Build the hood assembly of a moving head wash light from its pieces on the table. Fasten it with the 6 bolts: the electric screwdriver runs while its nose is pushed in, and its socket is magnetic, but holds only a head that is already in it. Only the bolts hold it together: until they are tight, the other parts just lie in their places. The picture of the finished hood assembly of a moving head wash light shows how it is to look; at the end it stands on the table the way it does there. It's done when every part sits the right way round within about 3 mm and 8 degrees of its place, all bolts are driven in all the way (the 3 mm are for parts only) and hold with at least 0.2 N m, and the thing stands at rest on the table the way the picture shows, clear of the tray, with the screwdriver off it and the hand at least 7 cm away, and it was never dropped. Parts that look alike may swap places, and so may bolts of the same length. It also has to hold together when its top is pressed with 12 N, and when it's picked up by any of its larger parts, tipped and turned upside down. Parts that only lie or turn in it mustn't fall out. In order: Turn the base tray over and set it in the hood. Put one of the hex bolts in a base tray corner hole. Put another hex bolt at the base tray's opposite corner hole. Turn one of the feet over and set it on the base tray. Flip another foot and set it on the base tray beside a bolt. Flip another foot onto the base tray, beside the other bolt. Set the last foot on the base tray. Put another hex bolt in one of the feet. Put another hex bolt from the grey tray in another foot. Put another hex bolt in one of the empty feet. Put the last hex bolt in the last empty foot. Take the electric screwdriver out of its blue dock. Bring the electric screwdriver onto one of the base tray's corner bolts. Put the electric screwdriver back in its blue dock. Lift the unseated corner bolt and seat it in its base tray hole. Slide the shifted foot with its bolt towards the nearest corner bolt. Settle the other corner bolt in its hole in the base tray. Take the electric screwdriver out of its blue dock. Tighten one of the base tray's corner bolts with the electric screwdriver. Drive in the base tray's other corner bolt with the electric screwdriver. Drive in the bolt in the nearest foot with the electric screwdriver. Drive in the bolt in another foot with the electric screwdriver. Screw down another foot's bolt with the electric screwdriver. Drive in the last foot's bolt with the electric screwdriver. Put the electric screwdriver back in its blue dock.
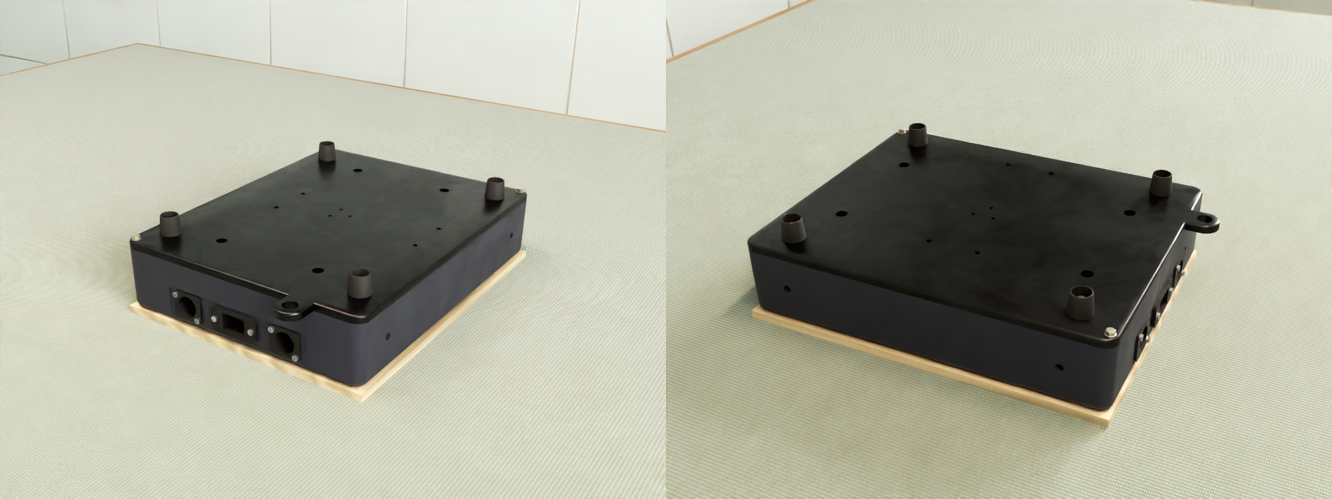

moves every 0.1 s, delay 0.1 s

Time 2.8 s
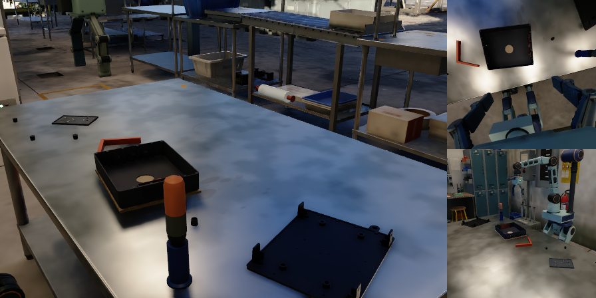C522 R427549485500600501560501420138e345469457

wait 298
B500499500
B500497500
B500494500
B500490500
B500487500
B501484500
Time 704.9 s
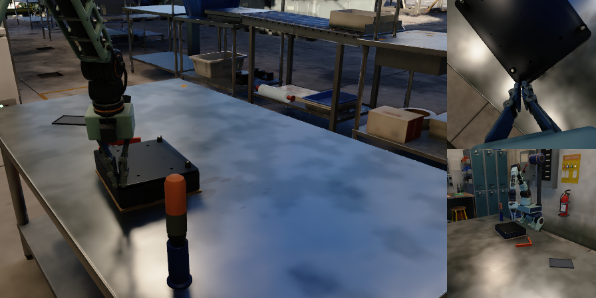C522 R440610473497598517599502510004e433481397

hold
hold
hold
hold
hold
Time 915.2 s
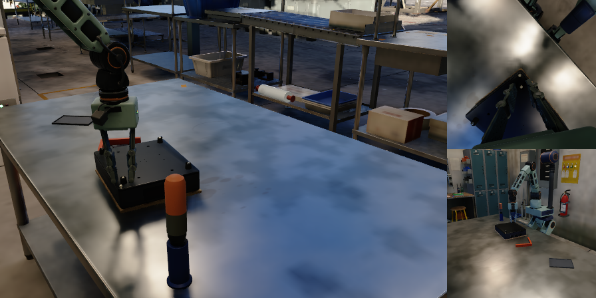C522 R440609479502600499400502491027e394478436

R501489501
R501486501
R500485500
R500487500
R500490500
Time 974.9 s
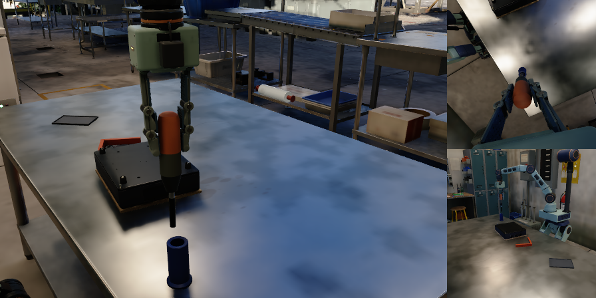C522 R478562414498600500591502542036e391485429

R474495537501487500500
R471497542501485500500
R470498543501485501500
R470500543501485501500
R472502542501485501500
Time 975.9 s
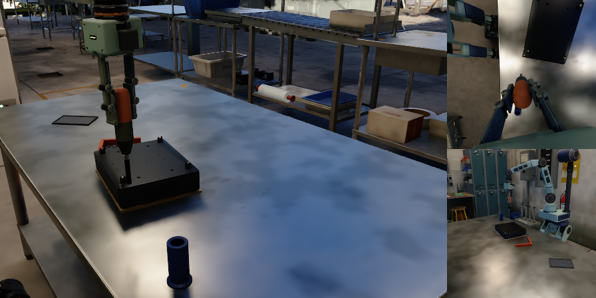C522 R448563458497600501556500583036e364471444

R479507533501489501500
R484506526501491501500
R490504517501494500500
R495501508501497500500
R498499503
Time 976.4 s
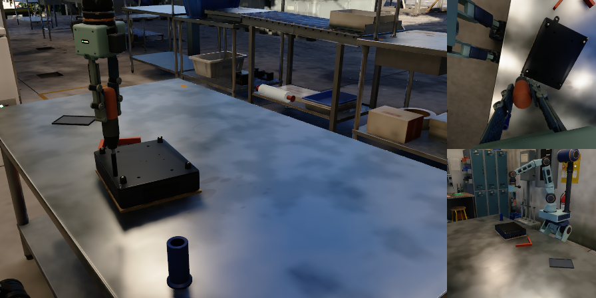C522 R438567473496600501540500592036e359470447

hold
hold
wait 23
R500499500
R502501500
R503503500
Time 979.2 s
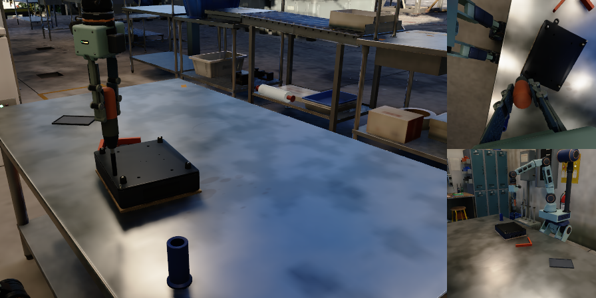C522 R437567474496600502538500592036e359470447

R504505500
R505505499
R505506499
R503505499
R501503499
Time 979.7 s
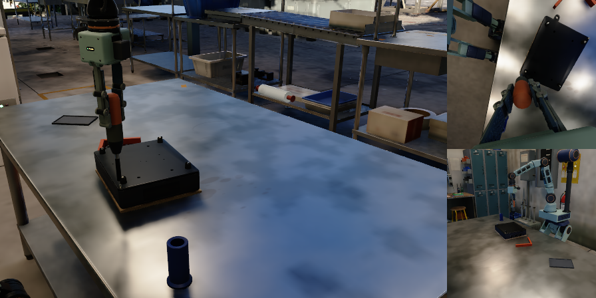C522 R439571474496600502538500592036e362470447

R500501500
hold
R500499500
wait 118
R500499500
R500501500
R500503499
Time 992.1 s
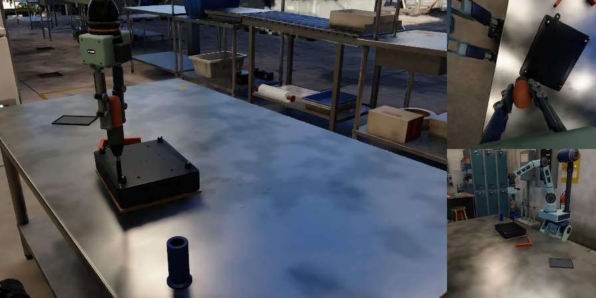C522 R440572474496600502538500592036e363471446

R500504499
R500504500
R500504500
R500504500
hold
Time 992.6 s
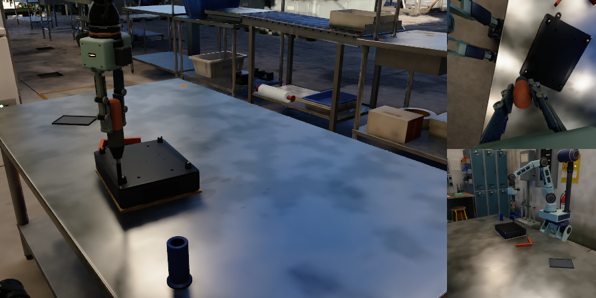C522 R440574474496600502538500592036e364471446

R500503500
hold
hold
hold
R500503500
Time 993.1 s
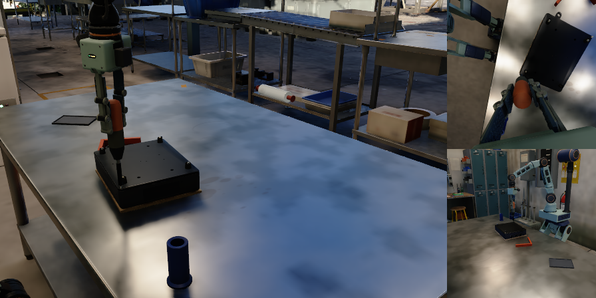C522 R440574474496600502538500592036e364471446

hold
R500503500
hold
R499503501
hold
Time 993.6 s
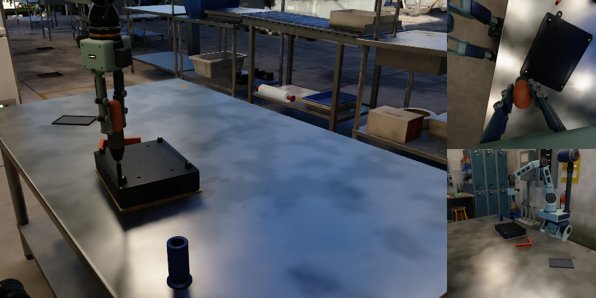C522 R440574474496600501538500592036e364471446

R500503501
hold
R500503500
hold
R499503501
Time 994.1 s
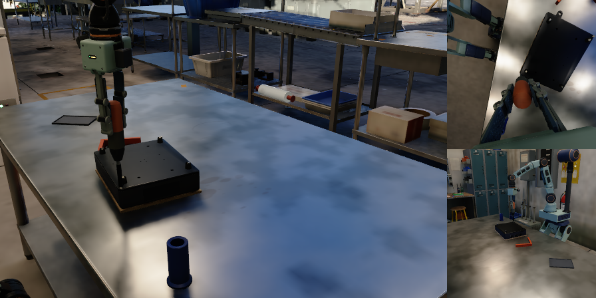C522 R440575474496600501538500592036e364471446

hold
R500503501
hold
hold
hold
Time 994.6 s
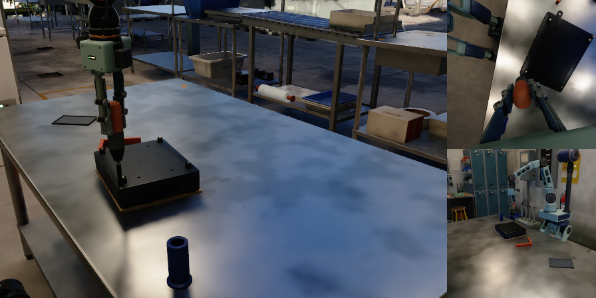C522 R440575474496600501538500592036e364471446

hold
Re499500505
hold
hold
hold
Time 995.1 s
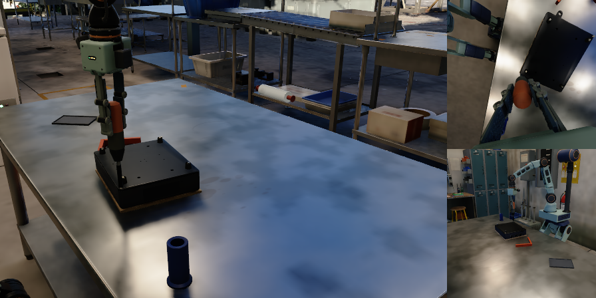C522 R440575474496600501538500592036e364471448

hold
hold
hold
hold
hold
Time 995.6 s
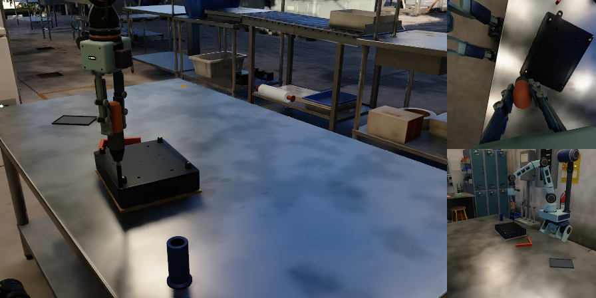C522 R440575474496600501538500592036e364471448

hold
hold
hold
hold
hold
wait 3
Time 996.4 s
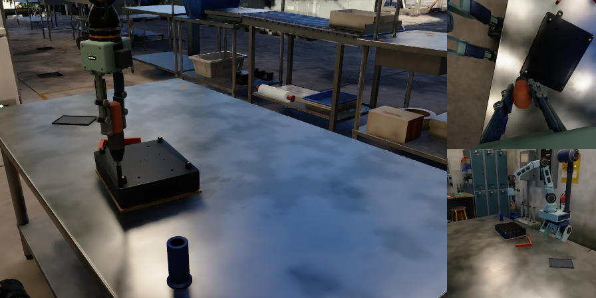C522 R440575474496600501538500592036e364471448

hold
hold
hold
hold
hold
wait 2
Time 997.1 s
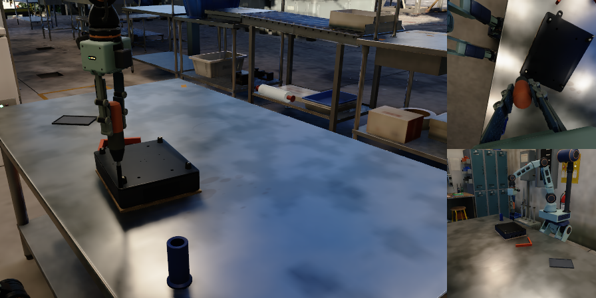C522 R440575474496600501538500592036e364471448

hold
hold
hold
hold
hold
hold
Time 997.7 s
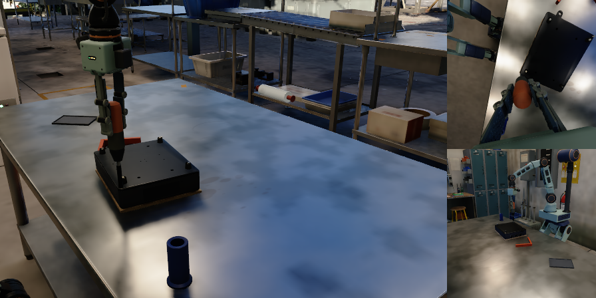C522 R440575474496600501538500592036e364471448

hold
hold
hold
hold
hold
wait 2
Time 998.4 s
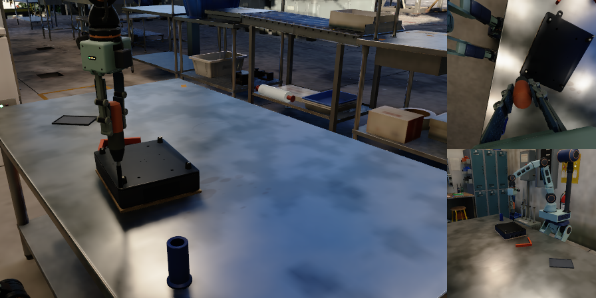C522 R440575474496600501538500592036e364471448

hold
hold
hold
hold
hold
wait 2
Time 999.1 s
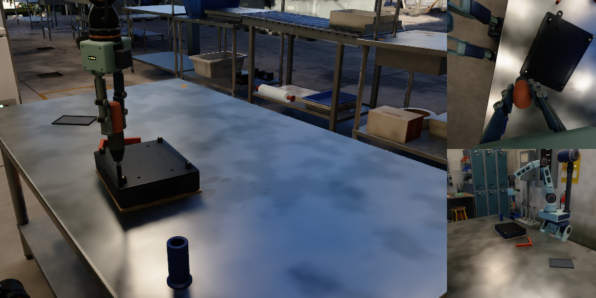C522 R440575474496600501538500592036e364471448

hold
hold
hold
hold
hold
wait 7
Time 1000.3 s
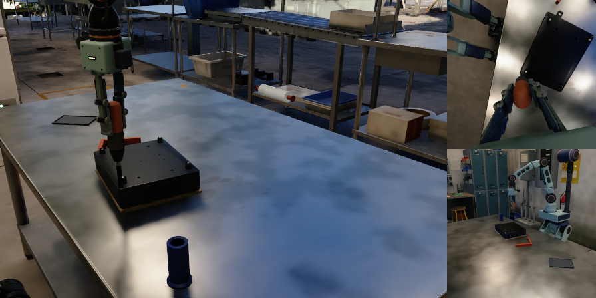C522 R440575474496600501538500592036e364471448

hold
hold
hold
hold
hold
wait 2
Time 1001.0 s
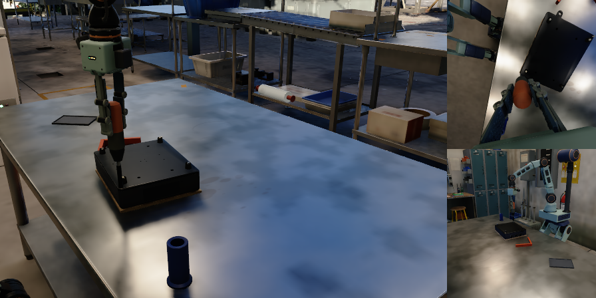C522 R440575474496600501538500592036e364471448

hold
hold
hold
hold
hold
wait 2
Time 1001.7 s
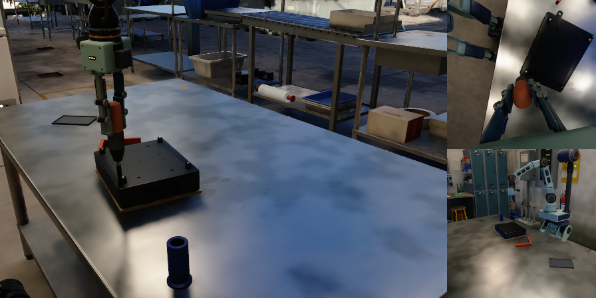C522 R440575474496600501538500592036e364471448

hold
hold
hold
hold
hold
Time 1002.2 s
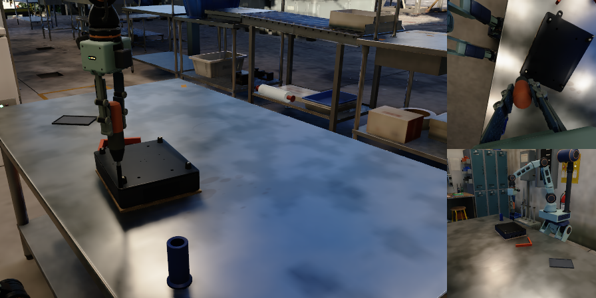C522 R440575474496600501538500592036e364471448

hold
hold
hold
hold
hold
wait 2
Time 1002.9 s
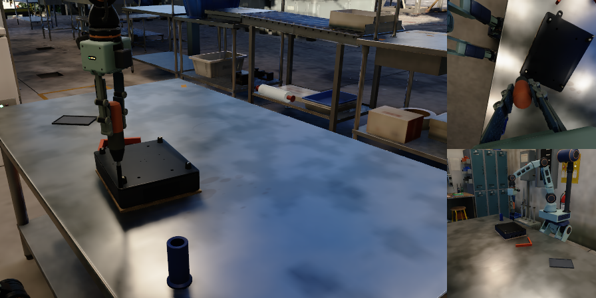C522 R440575474496600501538500592036e364471448

hold
hold
hold
hold
hold
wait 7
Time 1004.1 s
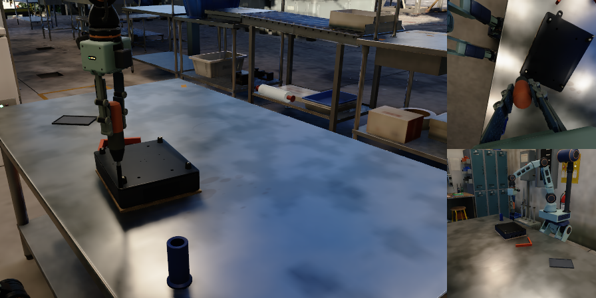C522 R440575474496600501538500592036e364471448

hold
hold
hold
hold
hold
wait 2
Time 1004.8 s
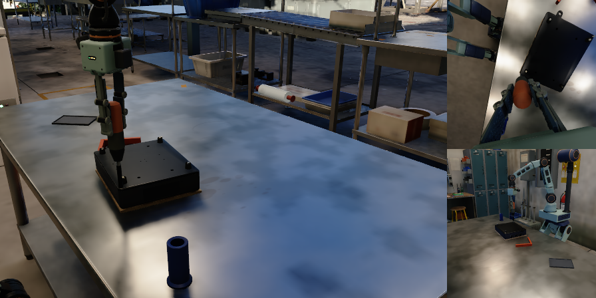C522 R440575474496600501538500592036e364471448

hold
hold
hold
hold
hold
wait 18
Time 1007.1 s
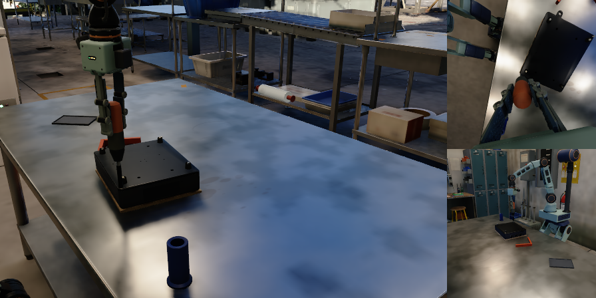C522 R440575474496600501538500592036e364471448

hold
hold
hold
hold
hold
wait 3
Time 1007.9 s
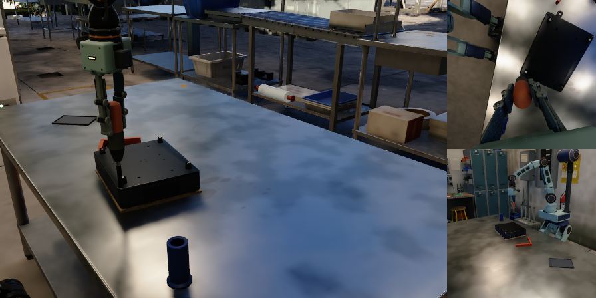C522 R440575474496600501538500592036e364471448

hold
hold
hold
hold
hold
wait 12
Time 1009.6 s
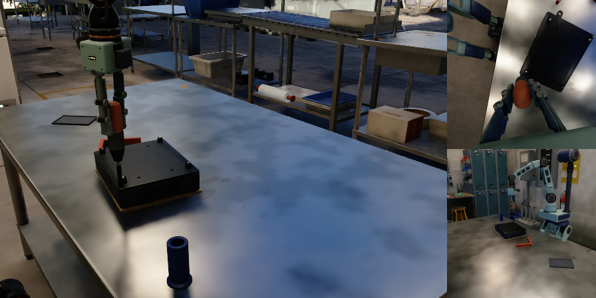C522 R440575474496600501538500592036e364471448

hold
hold
hold
hold
hold
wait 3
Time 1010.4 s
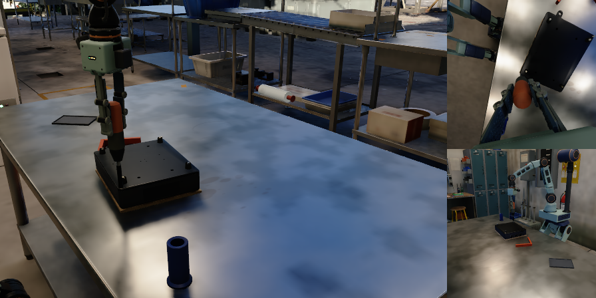C522 R440575474496600501538500592036e364471448

hold
hold
hold
hold
hold
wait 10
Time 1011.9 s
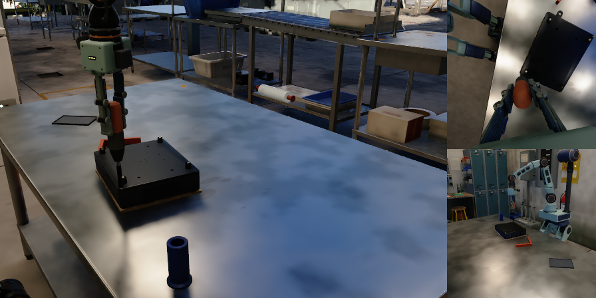C522 R440575474496600501538500592036e364471448

hold
hold
hold
hold
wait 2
R500503500
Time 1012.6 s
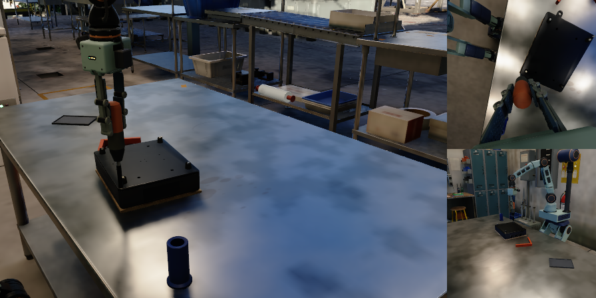C522 R440575474496600501538500592036e364471448

R500504499
hold
hold
R500504500
hold
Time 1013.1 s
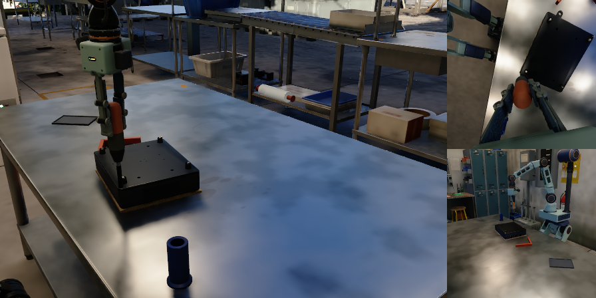C522 R440575473496600502538500592036e364471448

hold
hold
R500504500
hold
hold
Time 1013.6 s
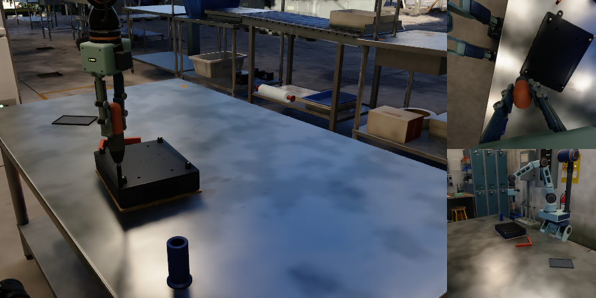C522 R440576473496600502538500592036e364471448

hold
R500504500
hold
hold
hold
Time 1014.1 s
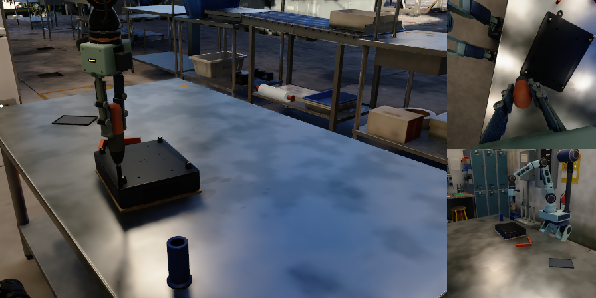C522 R440576473496600502538500592036e364471448

hold
hold
hold
hold
hold
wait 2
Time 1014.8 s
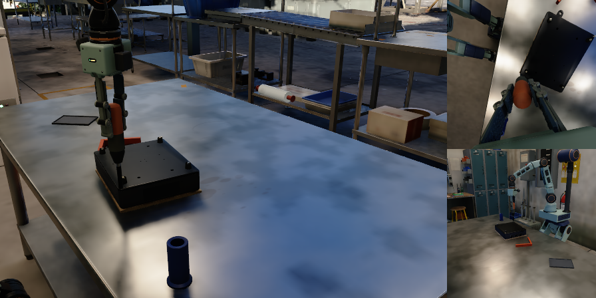C522 R440576473496600502538500592036e364471448

hold
hold
hold
hold
hold
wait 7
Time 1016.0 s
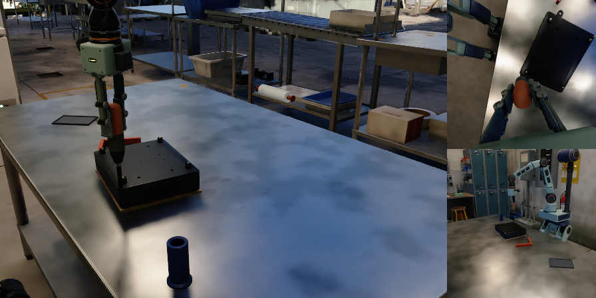C522 R440576473496600502538500592036e364471448

hold
hold
hold
hold
hold
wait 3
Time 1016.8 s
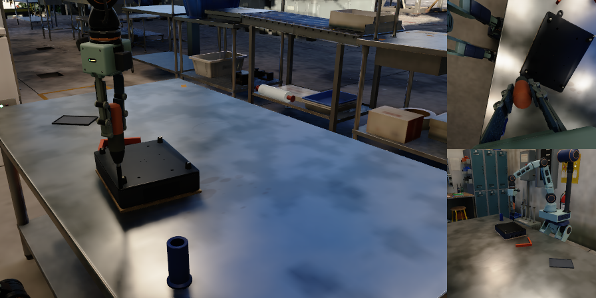C522 R440576473496600502538500592036e364471448

hold
hold
hold
hold
hold
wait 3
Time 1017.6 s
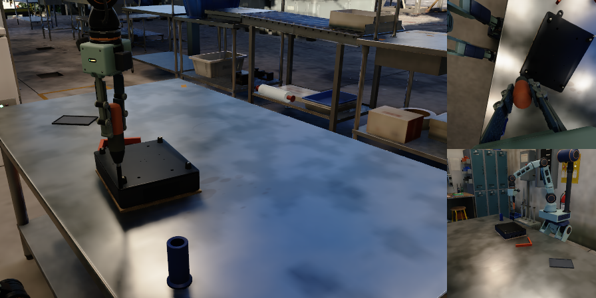C522 R440576473496600502538500592036e364471448

hold
hold
hold
hold
hold
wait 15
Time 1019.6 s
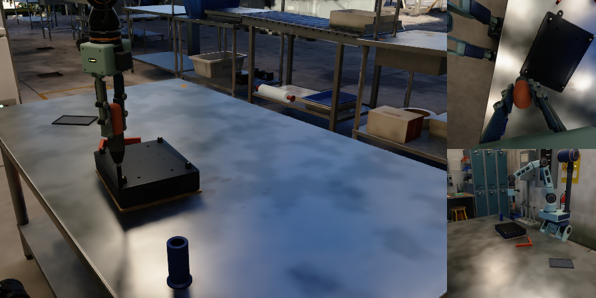C522 R440576473496600502538500592036e364471448

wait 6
R500502500500499500500
R500499500500498500500
R500497500500497500500
R500495500
R500491500500498500500
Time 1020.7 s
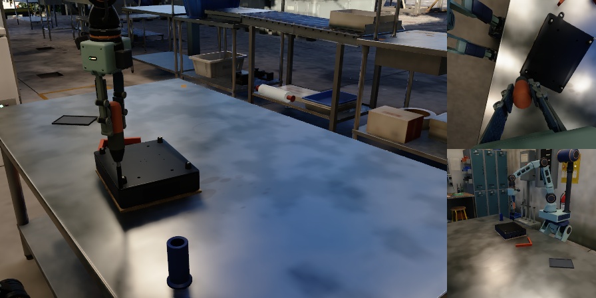C522 R440575473496600502535500594036e364471448

R500485500
R500483501
R501483505
R501480513
R502481522
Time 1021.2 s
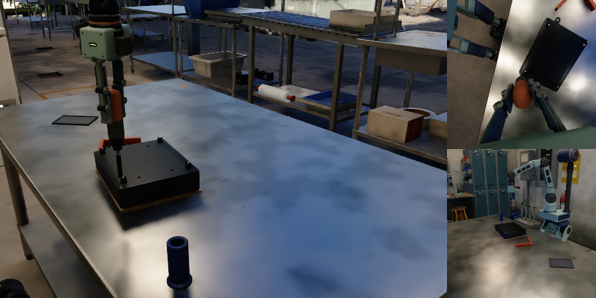C522 R440568474496600502534500594036e362470448

R504486533
R506492540500501500500
R506495545
R507496549501501499500e518507516
R508497550
